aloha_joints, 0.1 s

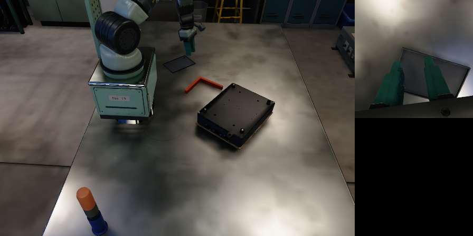R joints -48 53 21 106 -51 36 -50, 241 363 80, 15 -12 -98, -40 -92 5, 32. Camera 266 -872 831, -5 70 -71, 100 7 -1
[-0.841, 0.926, 0.362, 1.849, -0.896, 0.636, -0.870, 0.34]

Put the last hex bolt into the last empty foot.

[-0.887, 0.943, 0.354, 1.843, -0.980, 0.595, -0.911, 0.34]
